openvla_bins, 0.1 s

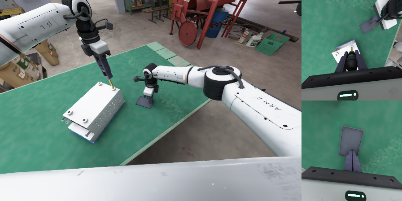R 2 7 707, 0 59 81, 31 -77 56, 2. L -225 -137 522, 1 58 81, 77 52 -38, 30. Base. Camera 592, 0 -59 -81

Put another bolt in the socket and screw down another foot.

128 128 128 128 128 128 0 129 128 128 128 128 128 0 128 128 128
